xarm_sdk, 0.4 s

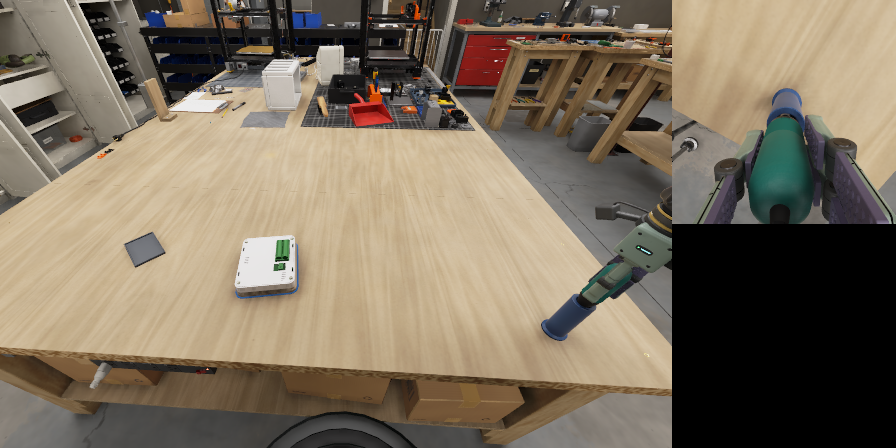R 549 -460 159, 1 4 -100, 50 -87 -3, 33. Base. Camera 240 4 567, 75 3 -66, 5 -100 0
arm.set_servo_cartesian([549.4, -459.9, 158.9, -178.5, -1.5, 29.7])
arm.set_gripper_position(233)
base.move(0.0, 0.0, 0.0)

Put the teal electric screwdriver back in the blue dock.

arm.set_servo_cartesian([549.1, -460.4, 153.5, -178.6, -1.5, 29.7])
arm.set_gripper_position(0)
